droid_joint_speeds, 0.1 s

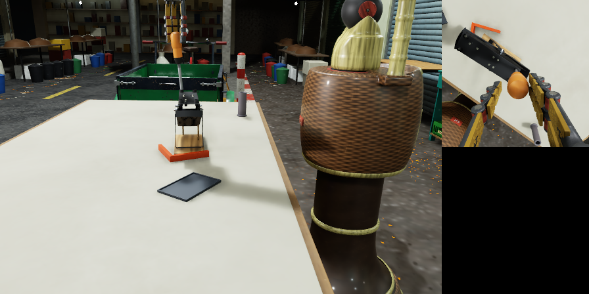R joints 1 27 0 96 0 57 134, 649 -12 367, 0 -1 -100, 71 -71 1, 50. Torso joints 286. Base. Camera 455 1289 400, 3 -95 -31, -100 -3 1

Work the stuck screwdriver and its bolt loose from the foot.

[0.01, -0.04, 0.01, 0.03, 0.05, 0.00, -0.63, 0.62, 0.000, 0.000, 0.000, 0.00]
